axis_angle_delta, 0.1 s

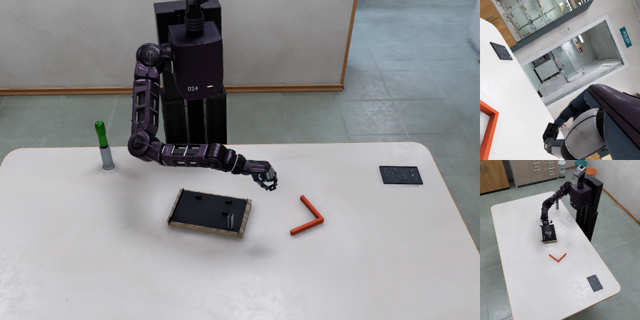R 535 144 208, 37 42 -83, 5 88 47, 8, tips 13 25 104, 13 54 105, 6 37 56, -8 35 50, -18 34 45. Base. Camera 1628 -227 1328, -73 18 -66, 23 97 1

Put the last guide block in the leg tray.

position: -2.9 -1.0 -2.5; rotation: -0.32 0.94 -0.07 10.7; gripper: 0.0; thumb: 0.1 0.5 -0.1; index: 0.1 -0.5 -0.1; middle: 0.0 0.0 0.0; ring: 0.0 0.0 0.0; little: 0.0 0.0 0.0
base: 0.0 0.0 0.0
